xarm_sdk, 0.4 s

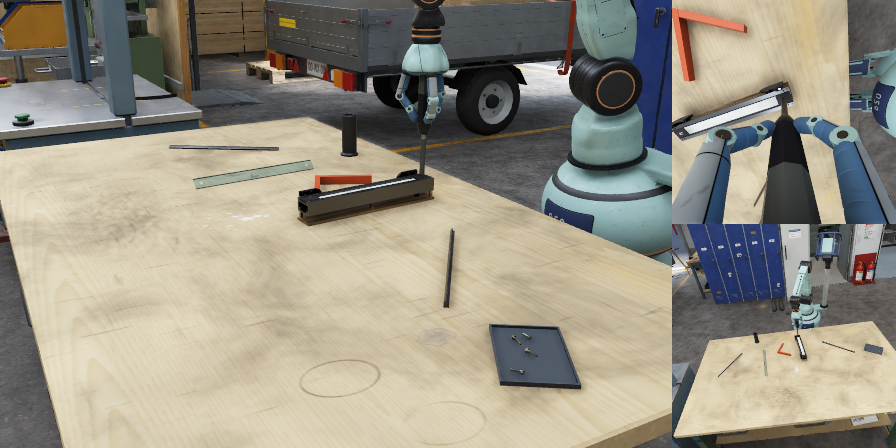R 323 -140 181, 1 2 -100, -71 71 1, 24, tips 0 -19 145, 20 9 146, -15 11 145. Base. Camera 1169 1115 489, -42 -84 -34, -89 46 -1
arm.set_servo_cartesian([323.3, -139.9, 181.1, 179.6, 1.0, -135.0])
arm.set_gripper_position(141)
arm.move_thumb(0.0, -18.8, 145.3)
arm.move_index(19.9, 9.1, 146.4)
arm.move_middle(-15.2, 10.9, 145.1)
base.move(0.0, 0.0, 0.0)

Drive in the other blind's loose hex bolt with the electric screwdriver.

arm.set_servo_cartesian([321.9, -139.5, 184.4, 179.5, 0.5, -134.9])
arm.set_gripper_position(54)
arm.move_thumb(0.0, 8.7, 128.6)
arm.move_index(-18.1, -10.9, 116.4)
arm.move_middle(17.3, -5.9, 120.0)
